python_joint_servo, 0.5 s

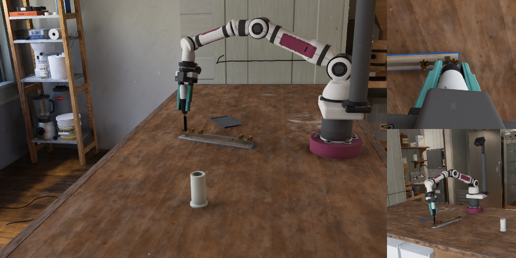R joints 14 59 48 -9 83 -109, 556 -82 125, 10 23 -97, 91 -41 0, 30. Camera 206 1356 516, 20 -93 -31, -98 -20 -4
arm.servo_j([0.250, 1.035, 0.846, -0.163, 1.455, -1.905])
arm.gripper.move(0.030)

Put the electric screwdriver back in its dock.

arm.servo_j([0.252, 1.048, 0.816, -0.174, 1.493, -1.968])
arm.gripper.move(0.000)
